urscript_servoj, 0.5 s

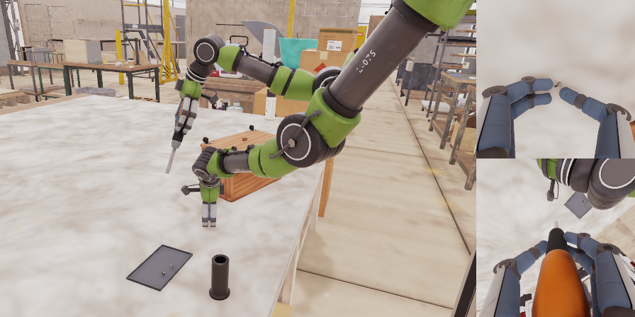R joints -20 39 70 -9 -80 -118, 705 54 293, -1 46 -89, -82 50 27, 19, tips 0 -18 145, 12 20 146, -12 17 147. L joints -15 26 44 37 -44 118, 613 29 0, 0 0 -100, 56 -83 0, 9, tips 0 14 129, 12 -12 130, -12 -12 130. Torso joints 716. Base. Camera 69 776 565, 48 -80 -35, -85 -53 4
servoj([-0.3522, 0.6885, 1.2265, -0.1543, -1.3907, -2.0640]) # right
rq_move(216) # right
set_thumb([0.000, -0.018, 0.145]) # right
set_index([0.012, 0.020, 0.146]) # right
set_middle([-0.012, 0.017, 0.147]) # right
servoj([-0.2652, 0.4544, 0.7675, 0.6486, -0.7608, 2.0550]) # left
rq_move(238) # left
set_thumb([0.000, 0.014, 0.129]) # left
set_index([0.012, -0.012, 0.130]) # left
set_middle([-0.012, -0.012, 0.130]) # left
set_torso([0.716])
set_base([0.000, 0.000, 0.0000])

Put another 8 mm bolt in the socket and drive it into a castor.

servoj([-0.3516, 0.6879, 1.2310, -0.1542, -1.3944, -2.0651]) # right
rq_move(245) # right
set_thumb([0.000, 0.001, 0.137]) # right
set_index([0.012, 0.002, 0.138]) # right
set_middle([-0.012, 0.001, 0.141]) # right
servoj([-0.2638, 0.4575, 0.7561, 0.6534, -0.7549, 2.0466]) # left
rq_move(254) # left
set_thumb([0.000, 0.007, 0.127]) # left
set_index([0.012, -0.007, 0.129]) # left
set_middle([-0.012, -0.007, 0.129]) # left
set_base([0.000, 0.000, 0.0005])
